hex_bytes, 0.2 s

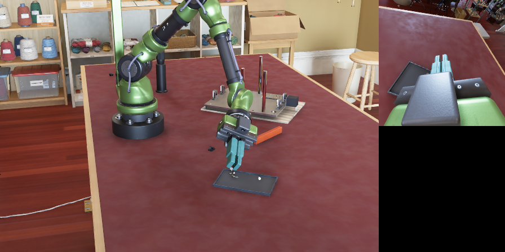R 103 538 1105, -14 45 -88, -91 -42 -7, 6. Camera 617, 0 37 93, 100 1 0

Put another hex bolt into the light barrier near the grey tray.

8F67AE840890951566F1D
